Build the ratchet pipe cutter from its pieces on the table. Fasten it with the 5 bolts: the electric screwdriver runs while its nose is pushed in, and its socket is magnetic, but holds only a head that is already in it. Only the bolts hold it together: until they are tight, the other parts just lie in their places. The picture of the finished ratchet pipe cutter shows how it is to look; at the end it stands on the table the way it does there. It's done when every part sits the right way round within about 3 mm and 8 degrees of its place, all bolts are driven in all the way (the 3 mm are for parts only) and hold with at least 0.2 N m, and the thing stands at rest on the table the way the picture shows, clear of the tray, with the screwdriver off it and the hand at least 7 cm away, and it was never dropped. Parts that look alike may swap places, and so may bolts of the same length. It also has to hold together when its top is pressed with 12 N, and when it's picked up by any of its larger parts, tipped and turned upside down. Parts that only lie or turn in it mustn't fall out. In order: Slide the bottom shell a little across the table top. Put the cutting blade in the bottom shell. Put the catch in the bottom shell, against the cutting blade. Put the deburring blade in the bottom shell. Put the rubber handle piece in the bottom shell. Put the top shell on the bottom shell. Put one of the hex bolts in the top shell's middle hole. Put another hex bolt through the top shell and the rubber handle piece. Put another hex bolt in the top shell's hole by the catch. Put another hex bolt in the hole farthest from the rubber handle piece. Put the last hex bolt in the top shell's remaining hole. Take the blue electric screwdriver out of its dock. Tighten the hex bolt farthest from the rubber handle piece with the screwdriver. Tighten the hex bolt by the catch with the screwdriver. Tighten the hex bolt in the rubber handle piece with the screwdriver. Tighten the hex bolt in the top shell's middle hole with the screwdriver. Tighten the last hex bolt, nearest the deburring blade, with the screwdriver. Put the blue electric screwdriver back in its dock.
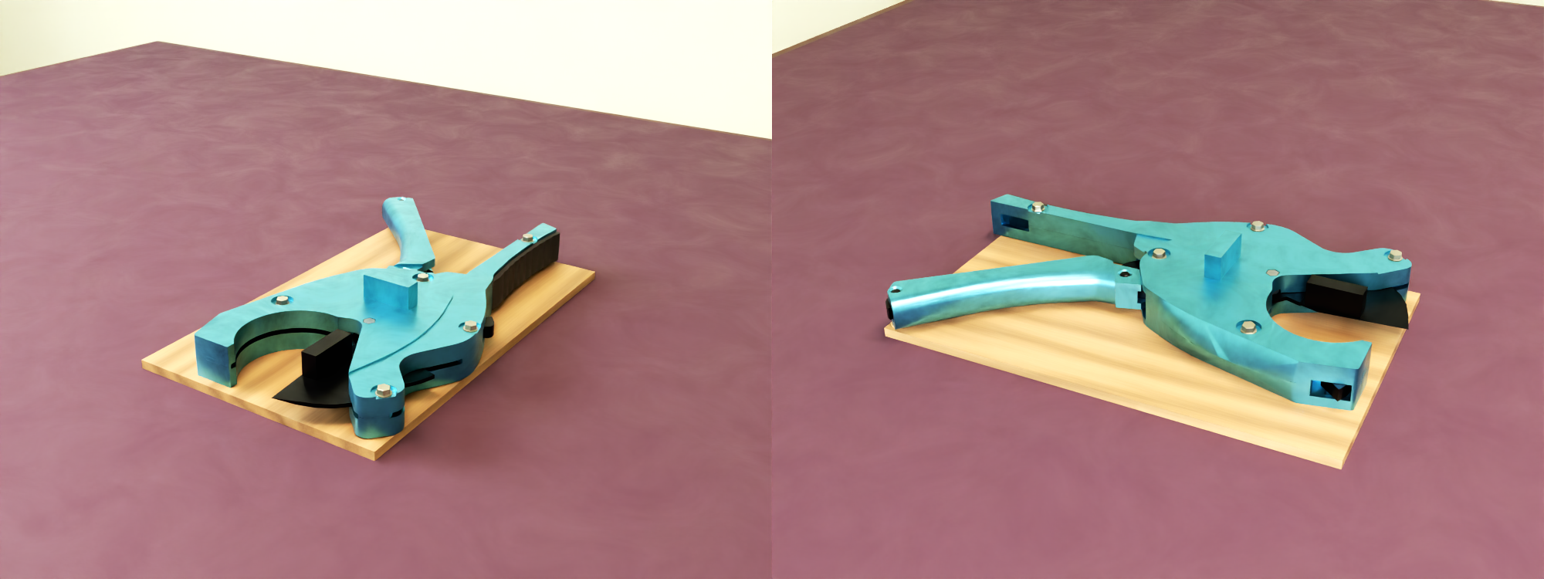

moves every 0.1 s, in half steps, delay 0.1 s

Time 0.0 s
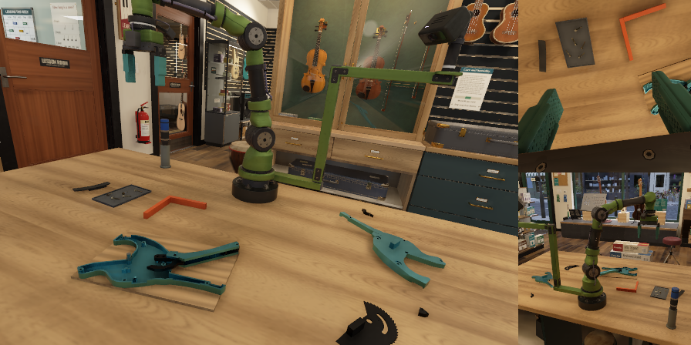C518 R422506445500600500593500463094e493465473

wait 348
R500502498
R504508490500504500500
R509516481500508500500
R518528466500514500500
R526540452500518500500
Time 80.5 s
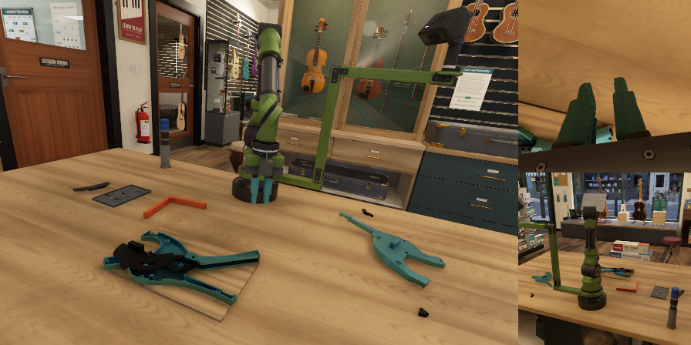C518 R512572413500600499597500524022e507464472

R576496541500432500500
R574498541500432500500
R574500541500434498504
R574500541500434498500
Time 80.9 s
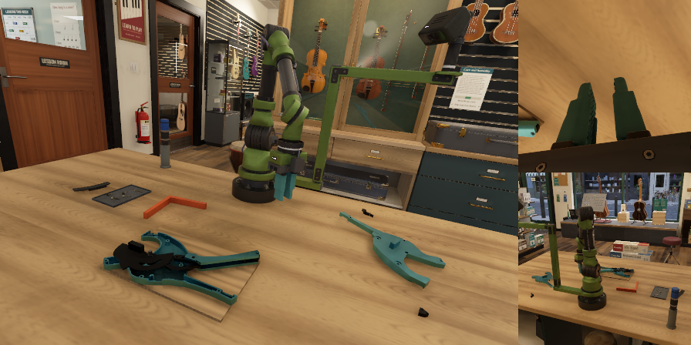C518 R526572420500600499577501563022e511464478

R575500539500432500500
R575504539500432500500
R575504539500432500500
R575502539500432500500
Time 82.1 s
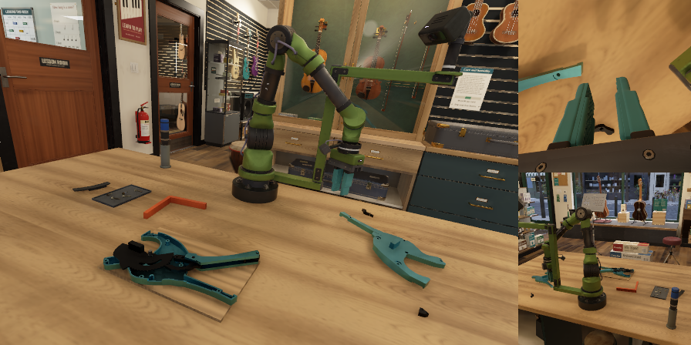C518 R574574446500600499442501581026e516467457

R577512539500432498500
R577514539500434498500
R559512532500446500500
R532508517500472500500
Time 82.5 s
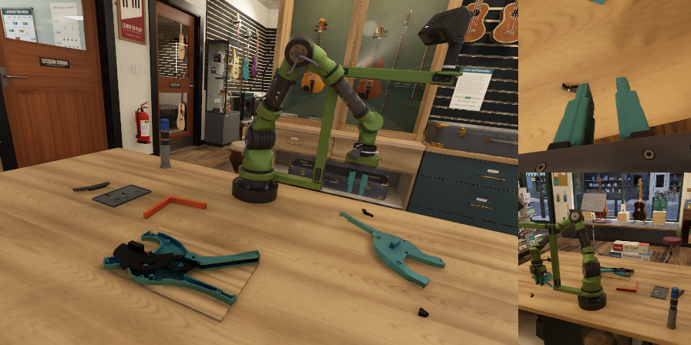C518 R591577455500600499410501543026e528475445

hold
hold
hold
R500498500500500500500
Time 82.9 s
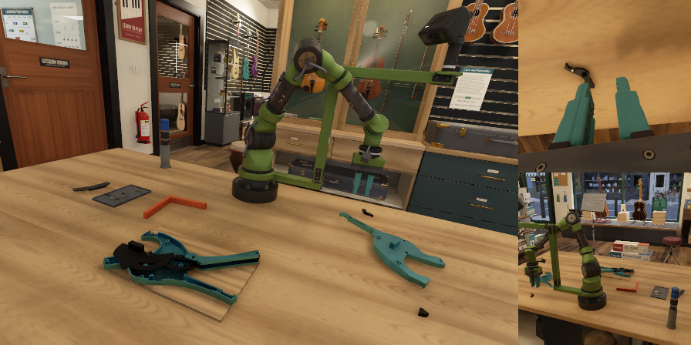C518 R595578457500600499405501532026e532477443

hold
hold
R513504506500488500500
R535512518500468500500
R543516523500460500500
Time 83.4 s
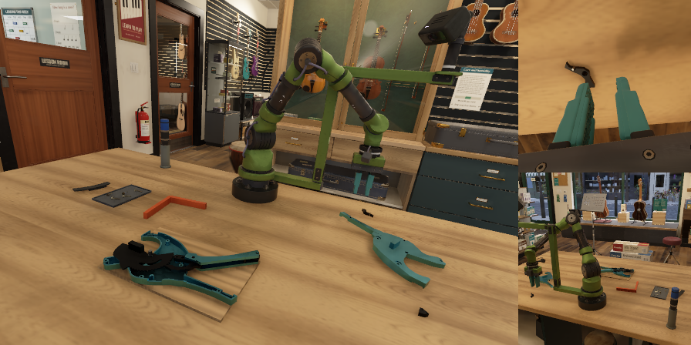C518 R596578457500600499404501528026e533478443

R533514520500468500500e536528482
R518508511500482500500
R509502506
hold
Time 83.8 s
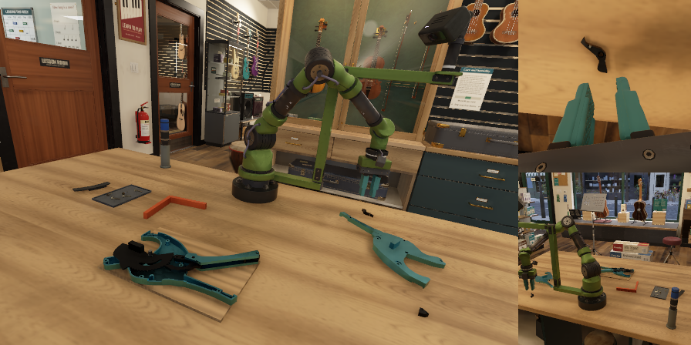C518 R603581461500600499400500506026e540483440

hold
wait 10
R500502500
R500508498e504510488
R500518498
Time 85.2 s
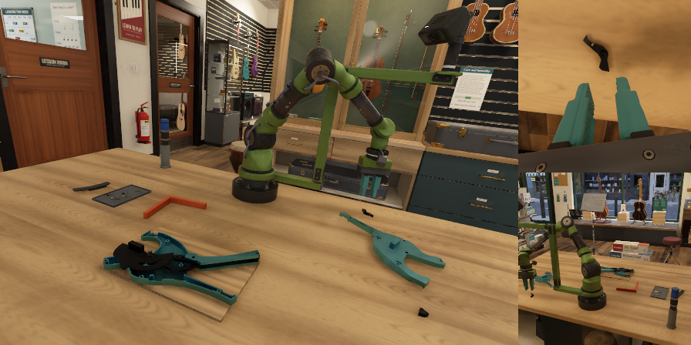C518 R603581461500600499400500506026e540483440

R500530498e510524477
R500540498
R500544498502502500500e515532472
R500540500e513534472
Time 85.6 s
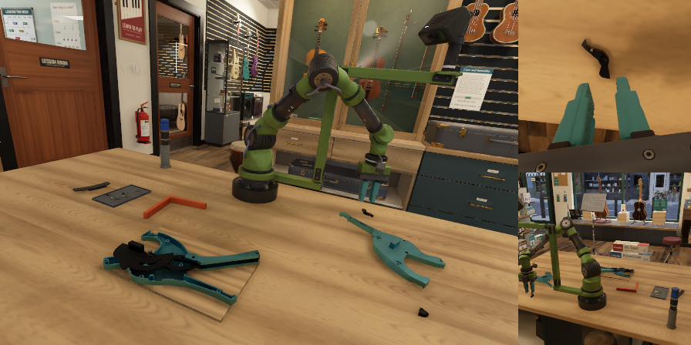C518 R603587461500600499400500506026e543488436

R500530500500500498500
R500520500
R500512500
R500508500
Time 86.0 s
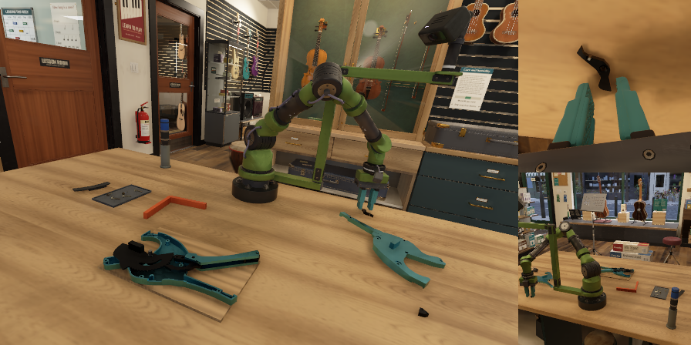C518 R603593461501600500400501506026e545493432

hold
hold
R500498500500500500495
hold
hold
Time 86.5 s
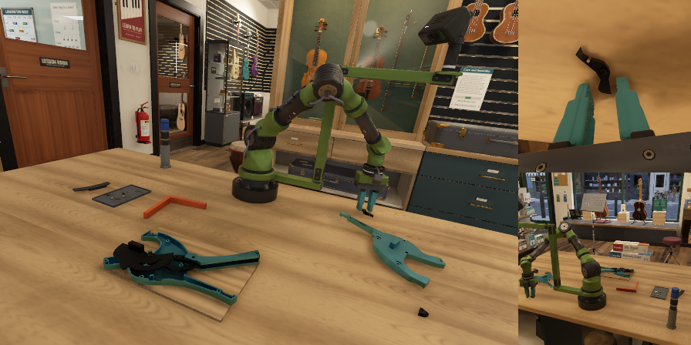C518 R603594461501600500400501506026e546493432

hold
R500500500500500500495
hold
R500500500500500500495
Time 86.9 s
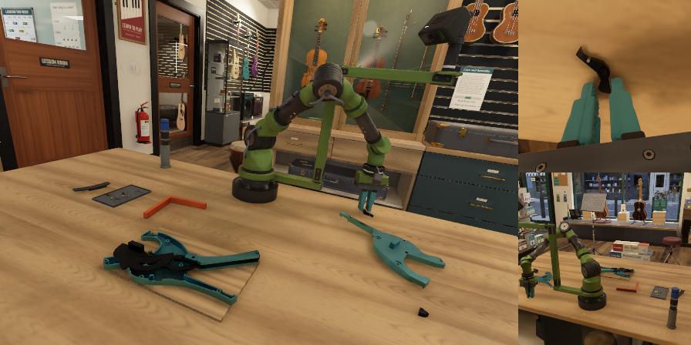C518 R603594461501600500400501506016e546493432

hold
R500500500500500500497
hold
R500500500500500500497
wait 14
R500496500
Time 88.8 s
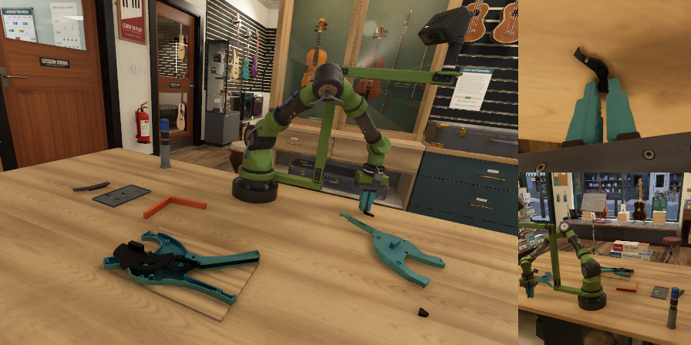C518 R603594461501600500400501506011e546493432

R500490500
R495480495500502500500
R486468487500506500500
R471460479500514500500
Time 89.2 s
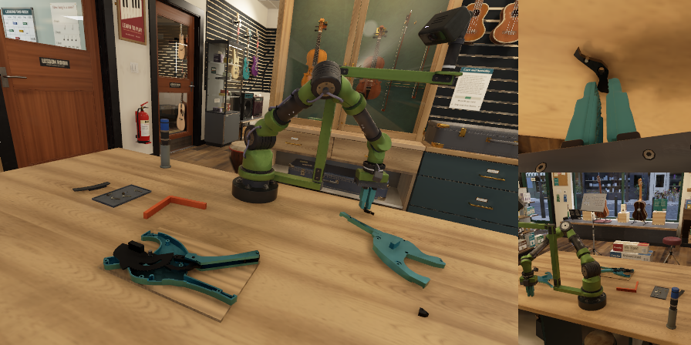C518 R602590460501600500400501508011e542490432

R455456466500522500500
R441460454500528500500
R430466446500532502500
R424472443502536502500e414466506
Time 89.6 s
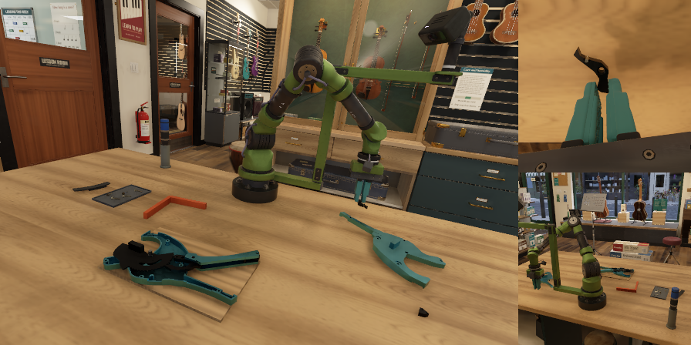C518 R592582452501600500403501524011e531484433

R421476440502538500500
R421480438500538500500
R421482438500536502500
R419482440500536502500
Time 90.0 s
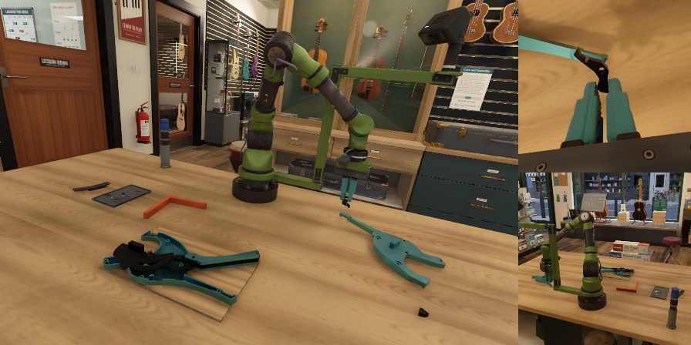C518 R573577438501600500415501552011e509475438

R419484438500538502500
R421488438500538502500e440488531
R421488438500538500500
R419488438500538500500
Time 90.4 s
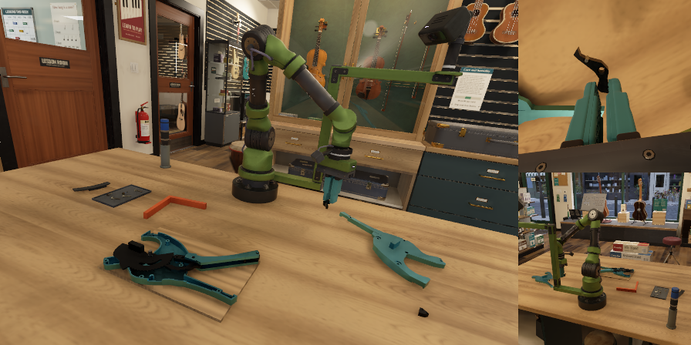C518 R558574426501600500430501571011e499472444

R419490438500538502500
R419492440500538502500
R417492439500536502500
R419494438500536500500
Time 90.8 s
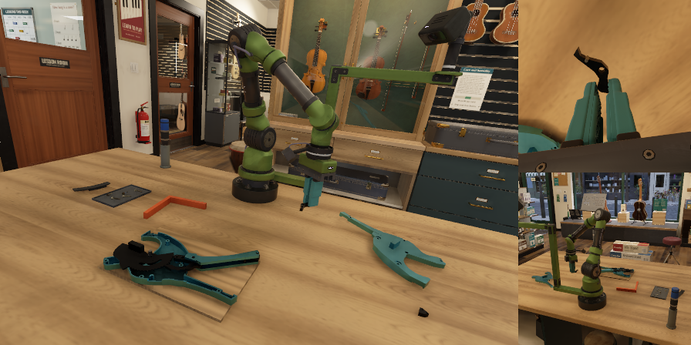C518 R541572413501600500453500588011e489471450

R419496438500538500500
R421498438500538502500
R421498438500538502500
R421500438500538502500
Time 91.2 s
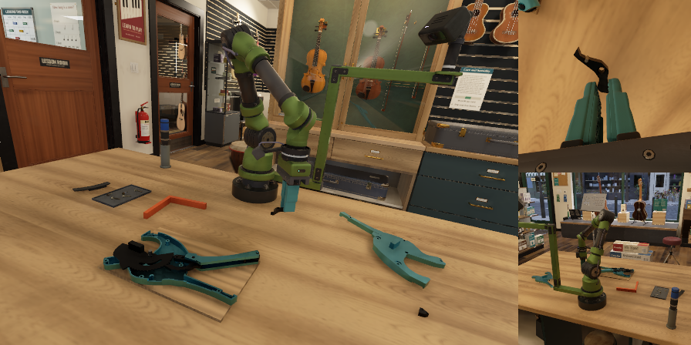C518 R524572400501600500478500598011e483472452

R421502438500538502500
R423504438500536500500
R421506438498536500500e469524477
R419506438498538502500
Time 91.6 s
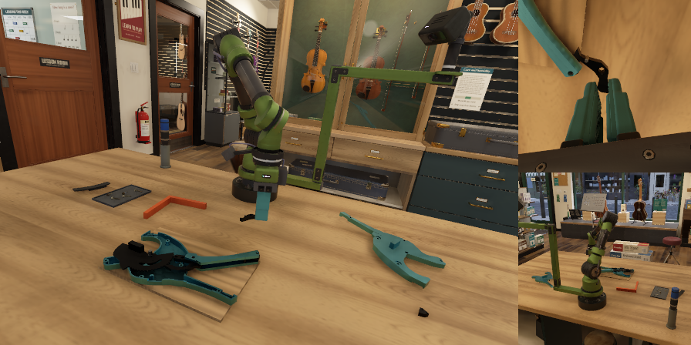C518 R507572387501600500506500600011e478475448

R419506438500538502500
R421508438500538502500
R421512440500538500500
R419514440500536500500
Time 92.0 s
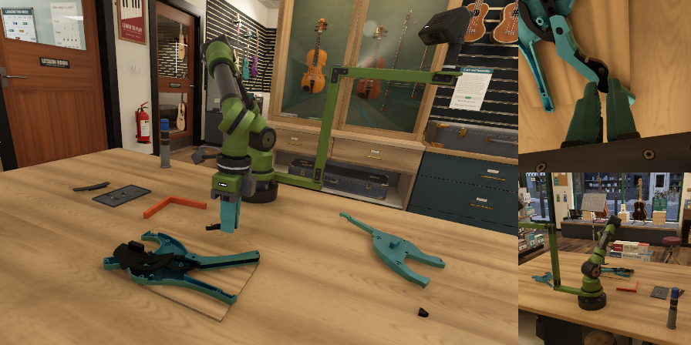C518 R490574374500600500534500594011e473481442

R421514438500536502500
R423516438498538502500e478546462
R425520441498536502500
R432528448500532500500
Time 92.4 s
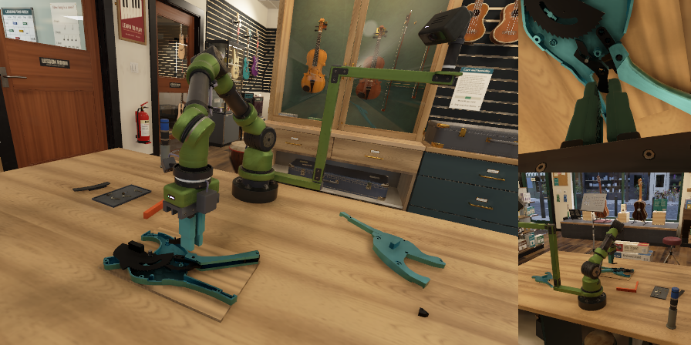C518 R471578360500600500561500579011e467493432

R444532456500526500500
R459534469498520500500
R475534482498512502500
R488526490500506502500
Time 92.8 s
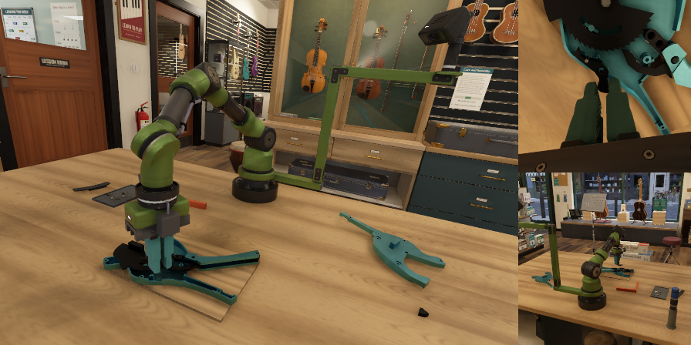C518 R461585353500600500572500569011e465501425

R497518495
hold
R500504500
R500500500
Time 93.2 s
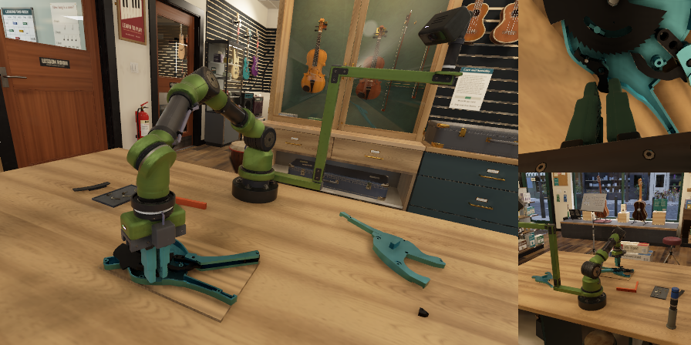C518 R461587352500600500573500569011e465503424

hold
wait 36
R500502500498502500500
R500506500498504500500
R500508500500504500500
